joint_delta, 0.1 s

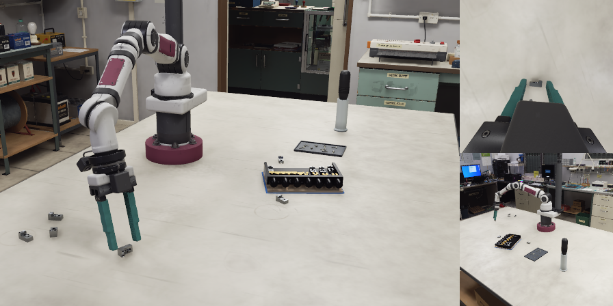R joints 79 66 54 -1 60 -78, 162 -559 32, 23 -11 -97, -44 -90 0, 42. Camera 661 -1350 532, -32 89 -33, 94 34 1

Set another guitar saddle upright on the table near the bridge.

R500500501500497505500
